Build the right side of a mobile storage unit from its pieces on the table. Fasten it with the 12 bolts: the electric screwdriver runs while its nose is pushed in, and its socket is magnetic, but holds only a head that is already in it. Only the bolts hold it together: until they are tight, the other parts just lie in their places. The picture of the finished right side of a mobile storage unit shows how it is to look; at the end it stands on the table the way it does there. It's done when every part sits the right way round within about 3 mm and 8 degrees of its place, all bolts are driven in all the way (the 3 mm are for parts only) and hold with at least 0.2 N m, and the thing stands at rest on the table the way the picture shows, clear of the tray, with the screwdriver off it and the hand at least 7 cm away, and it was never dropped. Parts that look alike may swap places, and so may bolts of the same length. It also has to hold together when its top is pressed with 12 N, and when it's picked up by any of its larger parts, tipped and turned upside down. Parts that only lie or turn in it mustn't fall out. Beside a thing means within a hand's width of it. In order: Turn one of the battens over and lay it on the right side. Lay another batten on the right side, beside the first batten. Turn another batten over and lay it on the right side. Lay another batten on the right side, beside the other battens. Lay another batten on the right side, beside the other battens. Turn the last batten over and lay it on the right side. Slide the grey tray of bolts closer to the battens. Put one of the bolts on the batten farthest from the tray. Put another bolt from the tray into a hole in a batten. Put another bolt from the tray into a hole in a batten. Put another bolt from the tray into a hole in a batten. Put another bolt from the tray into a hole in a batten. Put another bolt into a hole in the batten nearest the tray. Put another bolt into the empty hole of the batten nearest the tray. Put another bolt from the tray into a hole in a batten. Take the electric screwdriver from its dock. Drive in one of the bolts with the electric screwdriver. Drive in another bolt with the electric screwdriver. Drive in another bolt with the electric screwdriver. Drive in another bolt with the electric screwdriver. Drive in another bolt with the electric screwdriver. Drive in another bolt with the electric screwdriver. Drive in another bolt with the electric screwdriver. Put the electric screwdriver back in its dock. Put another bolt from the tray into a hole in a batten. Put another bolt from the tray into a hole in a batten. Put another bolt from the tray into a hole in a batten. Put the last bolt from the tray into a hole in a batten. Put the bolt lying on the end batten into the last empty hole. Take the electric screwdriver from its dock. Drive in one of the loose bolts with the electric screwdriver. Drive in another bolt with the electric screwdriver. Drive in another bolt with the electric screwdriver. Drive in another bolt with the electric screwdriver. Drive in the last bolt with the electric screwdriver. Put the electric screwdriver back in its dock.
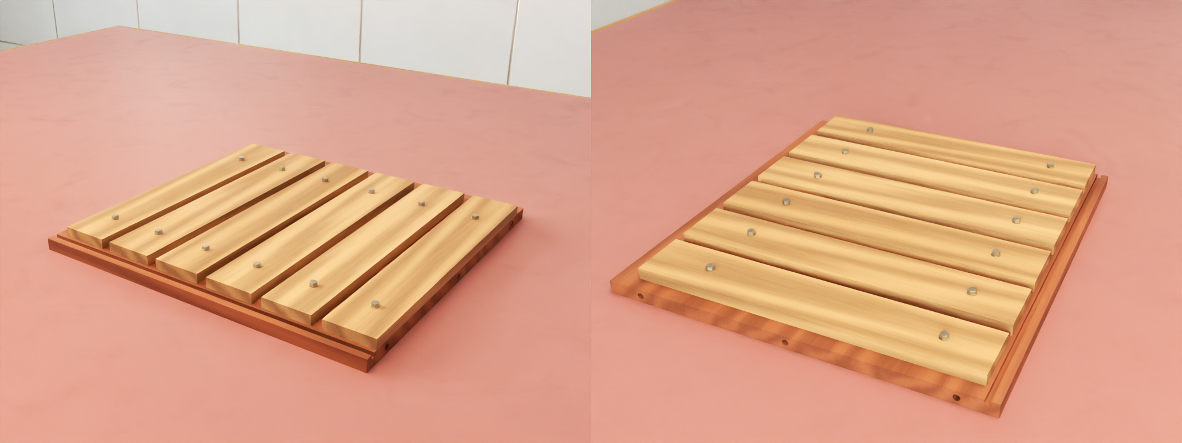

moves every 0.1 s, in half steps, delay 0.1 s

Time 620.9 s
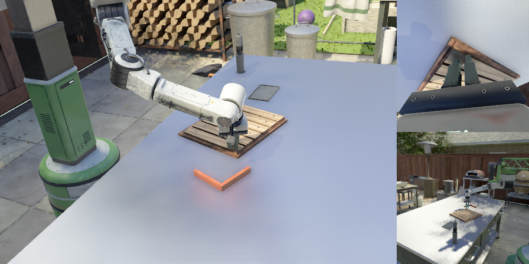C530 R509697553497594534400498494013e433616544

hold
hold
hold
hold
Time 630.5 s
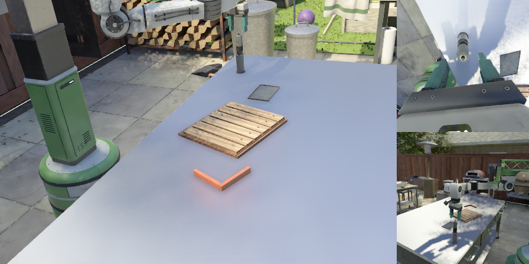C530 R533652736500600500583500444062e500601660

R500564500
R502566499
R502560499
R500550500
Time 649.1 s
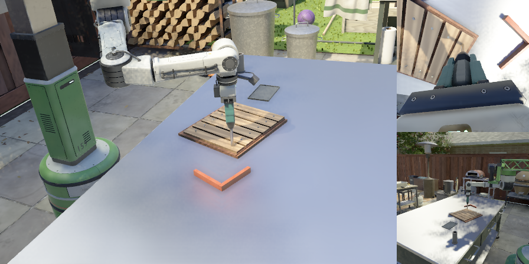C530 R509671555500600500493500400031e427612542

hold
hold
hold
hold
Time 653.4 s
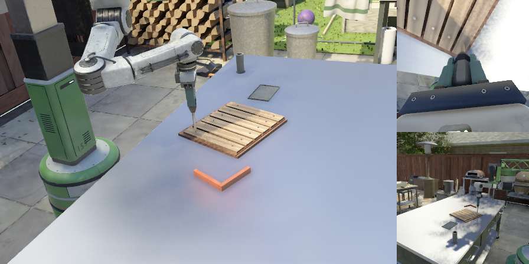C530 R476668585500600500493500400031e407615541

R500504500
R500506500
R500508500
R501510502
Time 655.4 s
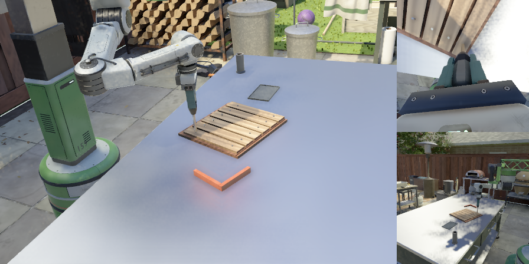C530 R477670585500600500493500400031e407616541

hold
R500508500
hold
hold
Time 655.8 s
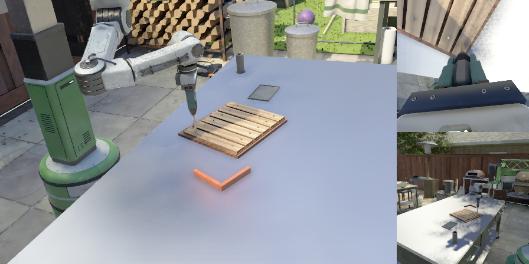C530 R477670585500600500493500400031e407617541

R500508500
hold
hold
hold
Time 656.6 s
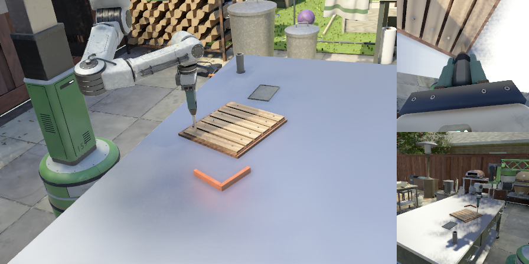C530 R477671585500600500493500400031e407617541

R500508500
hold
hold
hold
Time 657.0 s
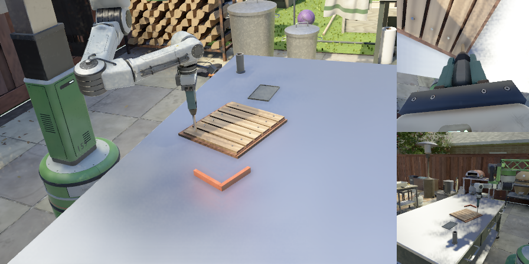C530 R477671585500600500493500400031e407617541

hold
R501508502
hold
hold
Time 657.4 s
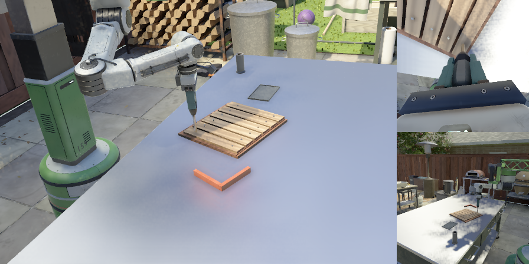C530 R477671585500600500493500400031e407617541

hold
hold
R500508500
hold
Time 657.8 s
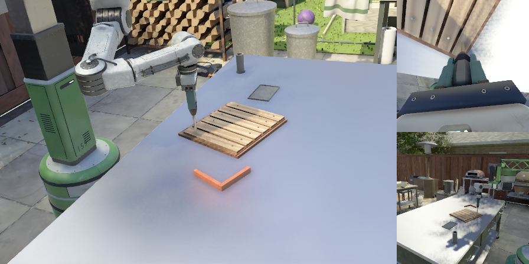C530 R477671585500600500493500400031e407617541

hold
hold
R500508500
hold
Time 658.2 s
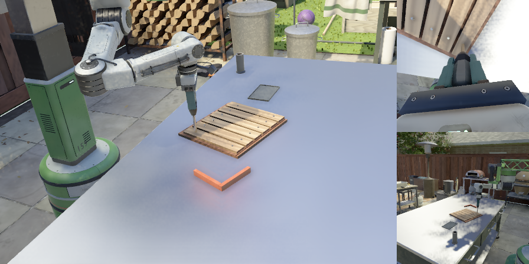C530 R477671585500600500493500400031e407617541

hold
hold
R500508500
hold
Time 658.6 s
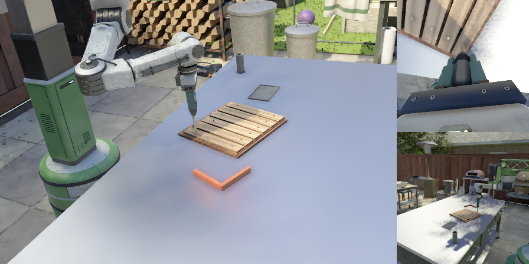C530 R477671585500600500493500400031e407617541

hold
hold
hold
hold
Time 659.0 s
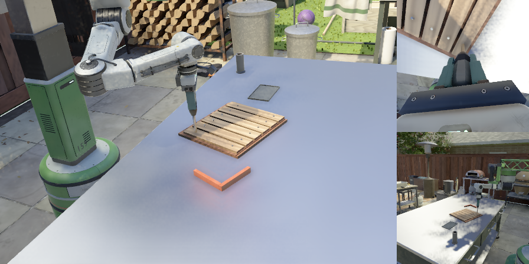C530 R477671585500600500494500400031e407617541

hold
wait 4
R500506500
R498490501
R498472501
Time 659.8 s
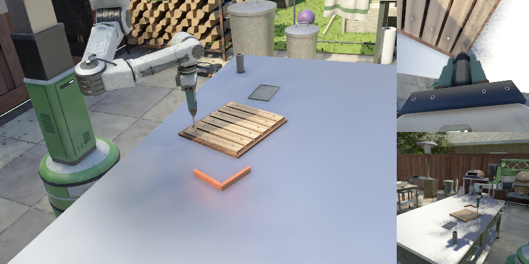C530 R477671585500600500493500400031e407617541

R499468503
R502472504
R515484517
R530492532
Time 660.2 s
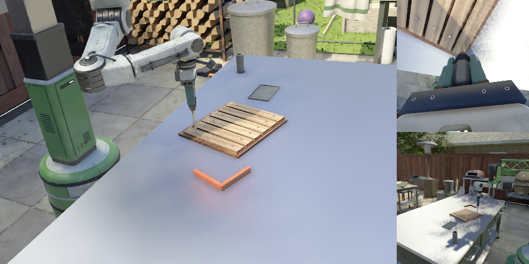C530 R477666586500600500493500400031e407614541

R538500539
R534504536
R524508526
R514510515
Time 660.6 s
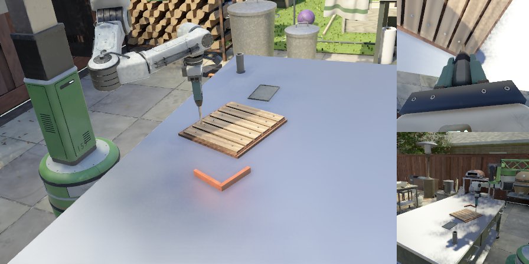C530 R483666593500600500493500400031e419614541

R505508506
hold
hold
hold
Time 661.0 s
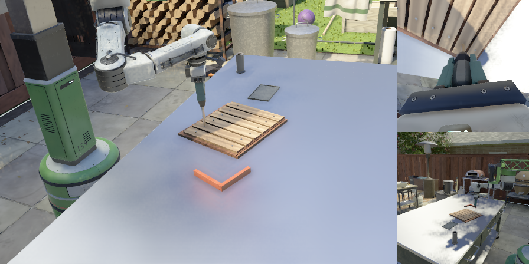C530 R485668595500600500493500400031e422615541

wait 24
R500500500
R500502500
R500502500
R500502500
hold
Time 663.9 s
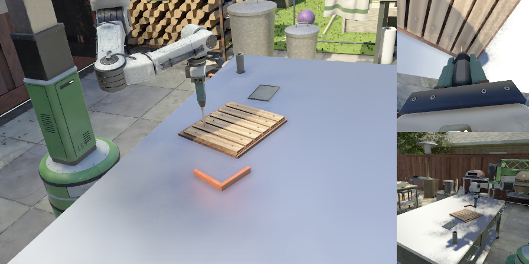C530 R485668595500600500493500400031e422615541

R501504502
R501504502
R500506500
R500506500
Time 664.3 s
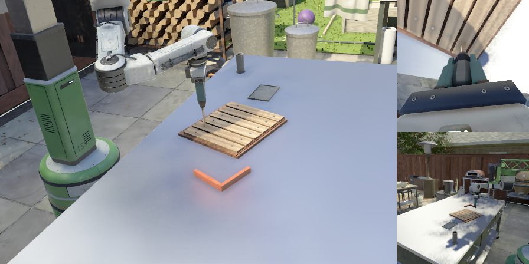C530 R485669595500600500493500400031e422616542

R500510500
R500512500
R500510500
R500508500
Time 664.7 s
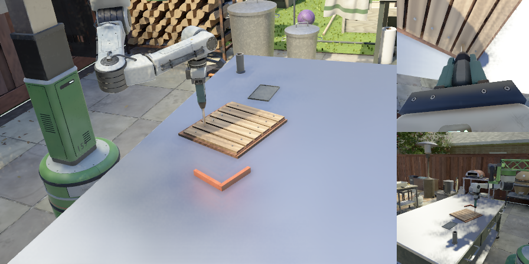C530 R485670595500600500493500400031e422616542

hold
hold
hold
hold
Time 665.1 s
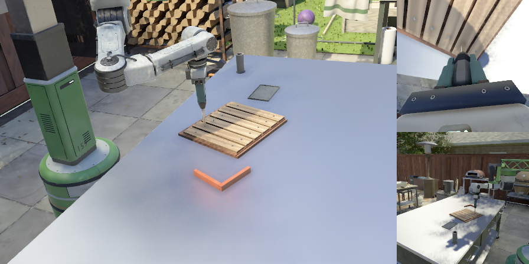C530 R485670595500600500493500400031e422616542

R501508502
hold
R500508500500500500500
hold
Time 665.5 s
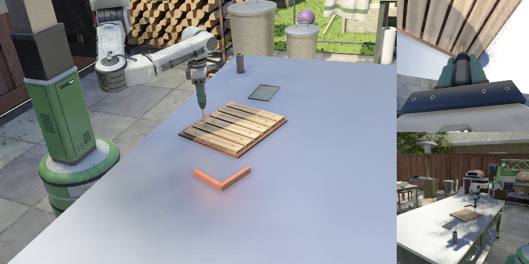C530 R485670595499600500493500400031e422616542

R498510501
hold
hold
hold
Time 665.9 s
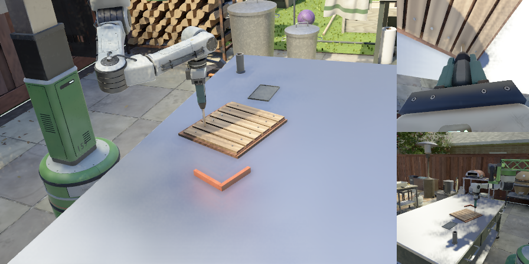C530 R485670595500600500493500400031e422616542

hold
hold
hold
hold
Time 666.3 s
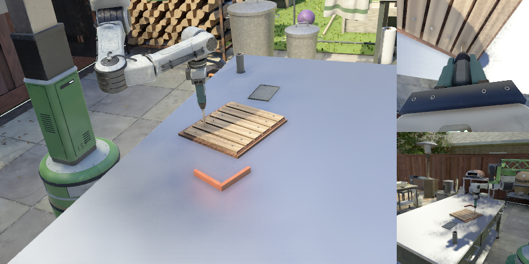C530 R485670595500600500493500400031e422616542

R500510500
hold
hold
hold
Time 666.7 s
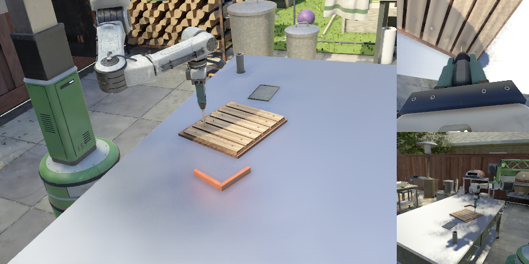C530 R485670595500600500493500400031e422616542

hold
hold
hold
hold
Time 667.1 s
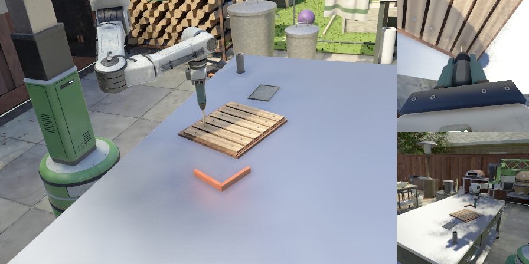C530 R485671595500600500493500400031e422617542

hold
hold
hold
R498508501
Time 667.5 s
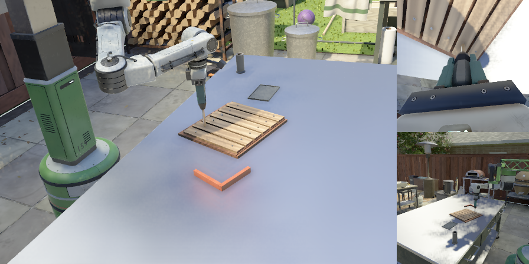C530 R485671595500600500493500400031e422617542

hold
R500508500
hold
R500510500
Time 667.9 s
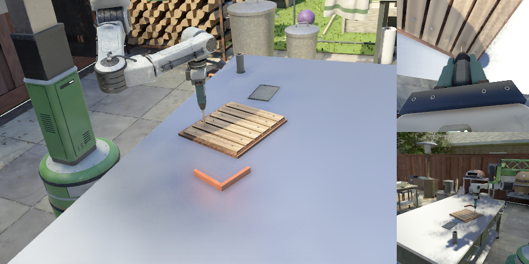C530 R485671595500600500493500400031e422617542

hold
hold
hold
hold
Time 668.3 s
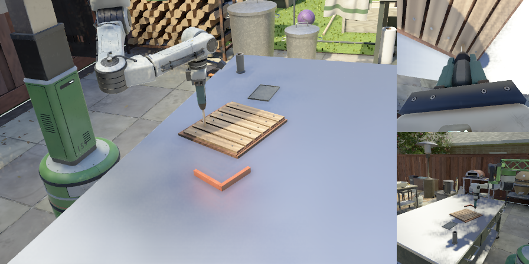C530 R485671595500600500493500400031e422617542

hold
hold
hold
hold
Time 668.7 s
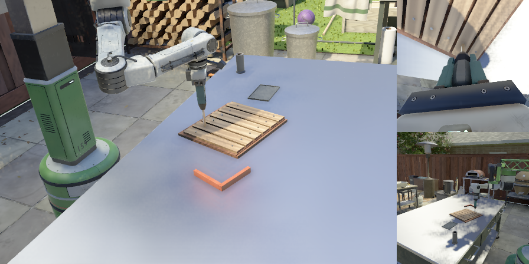C530 R485671595500600500493500400031e422617542

hold
R500510500
hold
hold
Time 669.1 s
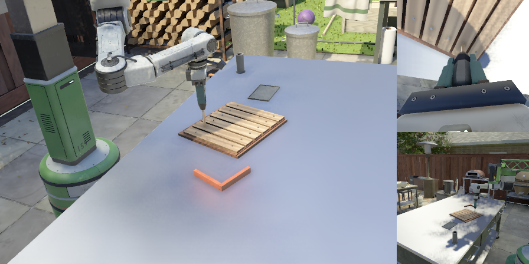C530 R485671595500600500493500400031e422617542

hold
hold
hold
hold
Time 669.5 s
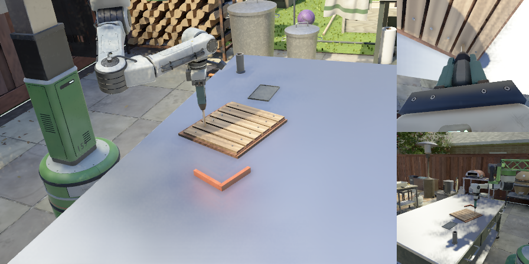C530 R485671595500600500493500400031e422617542

hold
hold
hold
hold
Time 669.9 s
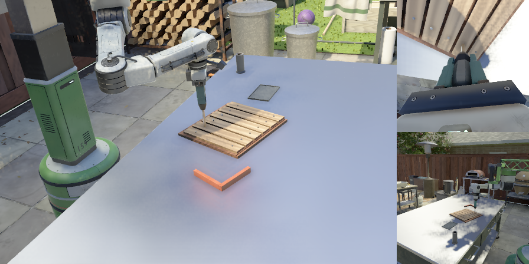C530 R485671595500600500494500400031e422617542

hold
hold
R500496500e500506500
R500476500
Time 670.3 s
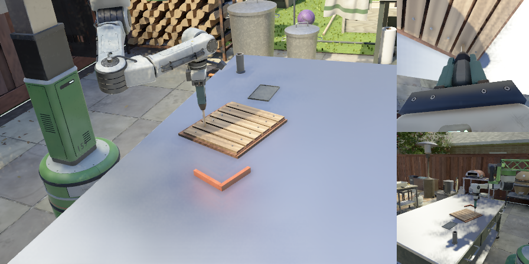C530 R485671595500600500493500400031e422617542

R498468501
R498468501
R508480512
R526490529
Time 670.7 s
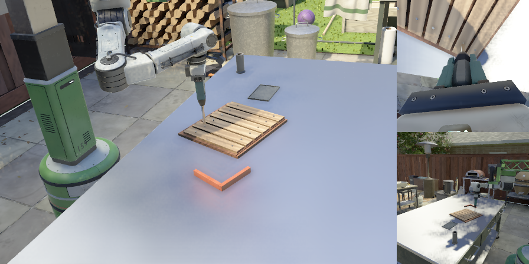C530 R485666595500600500493500400031e423615541

R536498540
R536502540
R529508530
R518512518
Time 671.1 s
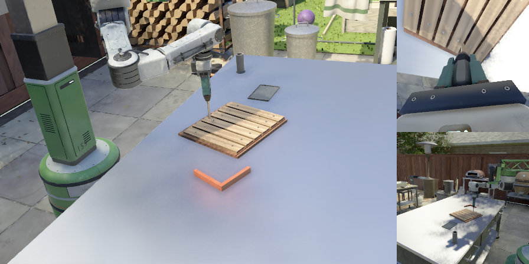C530 R491666602499600500493500400031e434615543

R508510507
hold
hold
R498498501
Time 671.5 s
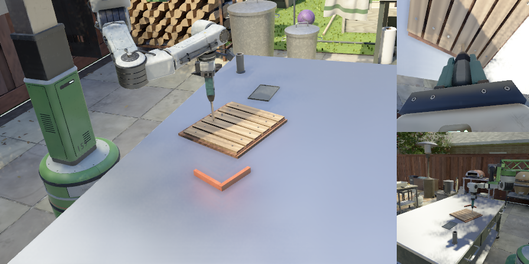C530 R494668604500600500493500400031e437616544

hold
hold
hold
hold
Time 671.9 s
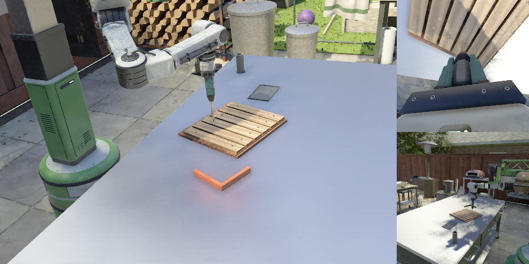C530 R494668604500600500493500400031e437616544

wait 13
R500500500
R500502500
R500504500
hold
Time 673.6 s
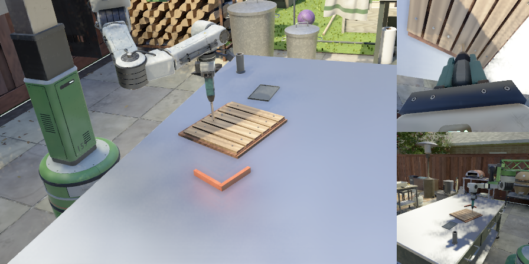C530 R494668604500600500493500400031e437616544

R501502502
R500500500
R500502500
R500504500
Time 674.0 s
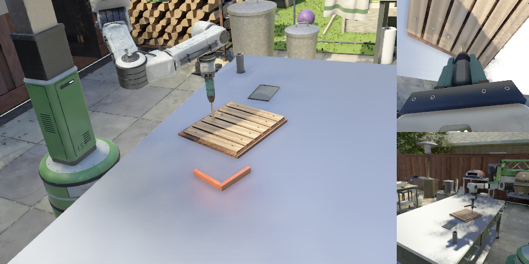C530 R494669604500600500493500400031e437616545

R500508500
R501510502
R498512501
R498510501
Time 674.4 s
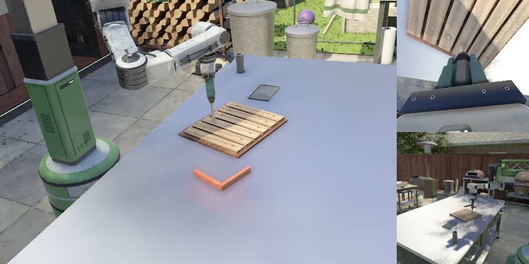C530 R494670604499600500493500400031e437617545

hold
hold
R500510500
hold
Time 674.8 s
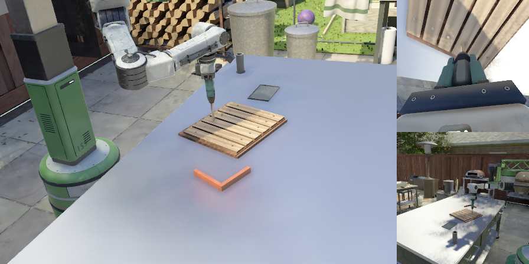C530 R494670604500600500493500400031e437617545

hold
hold
hold
hold
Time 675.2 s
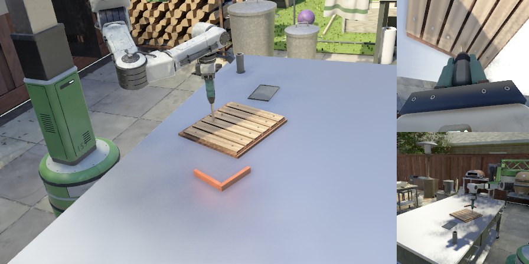C530 R494670604500600500493500400031e437617545

hold
hold
hold
hold
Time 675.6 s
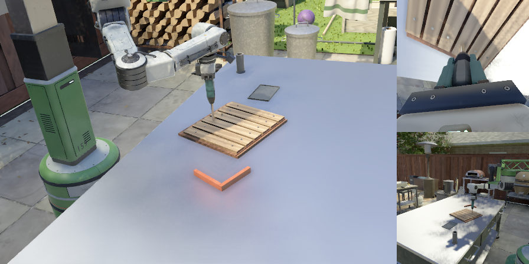C530 R494670604500600500493500400031e437617545

R498510501
hold
R500510500
hold
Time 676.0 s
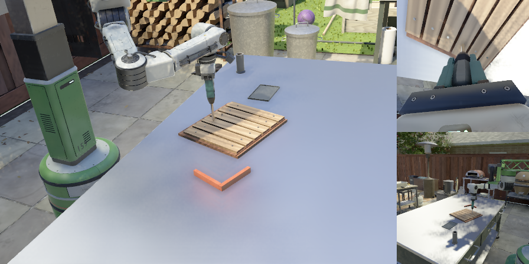C530 R494670604500600500493500400031e437617545

hold
hold
hold
hold
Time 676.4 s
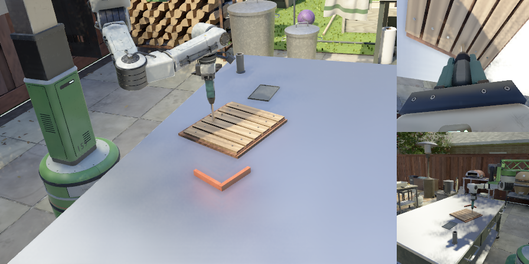C530 R494670604500600500493500400031e437617545

hold
hold
hold
hold
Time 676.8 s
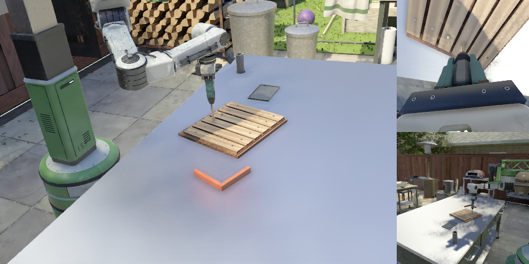C530 R494671604500600500493500400031e437617545

hold
hold
R499508503
hold
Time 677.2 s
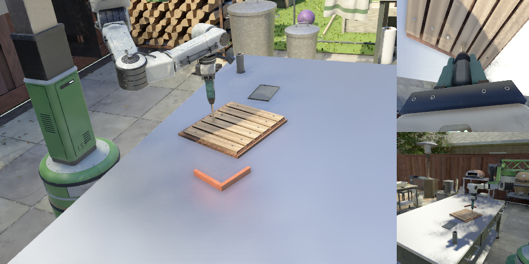C530 R494671604500600500493500400031e437617545

R500508500
R500508500
hold
hold
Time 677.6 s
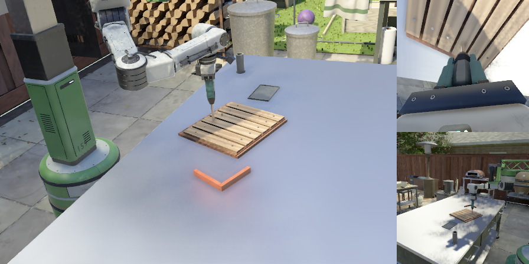C530 R494671604500600500493500400031e437617545

hold
hold
R498508501
hold
